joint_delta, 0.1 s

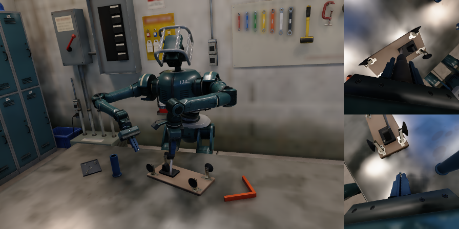R joints 75 59 -89 120 -103 46 1, 442 -123 84, 30 53 -79, 87 -49 0, 2. L joints 94 27 -88 66 -77 92 -19, 560 135 171, -9 -19 -98, -85 -49 18, 36. Torso joints 315. Base. Camera 1493 541 677, -87 -36 -32, -35 93 -10

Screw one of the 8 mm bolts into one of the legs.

R500500500500499500501498 L475502526414545519419464 B500500500
